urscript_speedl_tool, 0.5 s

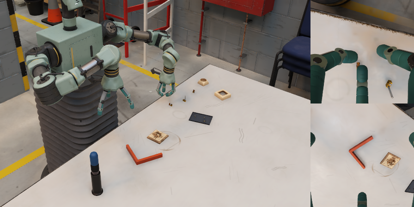R -167 924 1357, 0 100 0, 62 0 78, 142, tips 0 -82 147, 71 41 147, -71 41 147. L 70 1142 1788, -12 99 5, -8 -6 99, 28, tips 0 33 146, 14 -8 142, -14 -8 142. Base. Camera 1204, 1 56 83, 100 -2 0

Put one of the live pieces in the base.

speedl(in_tool([0.000, 0.000, 0.000, 0.00, 0.00, 0.00]), a=5) # right
rq_move(0) # right
set_thumb([0.000, 0.000, 0.000]) # right
set_index([0.000, 0.000, 0.000]) # right
set_middle([0.000, 0.000, 0.000]) # right
speedl(in_tool([-0.057, -0.045, 0.001, 0.02, -0.04, 0.00]), a=5) # left
rq_move(197) # left
set_thumb([0.000, 0.016, -0.009]) # left
set_index([0.014, -0.009, -0.007]) # left
set_middle([-0.016, -0.010, -0.007]) # left
set_base([0.000, 0.000, 0.000])
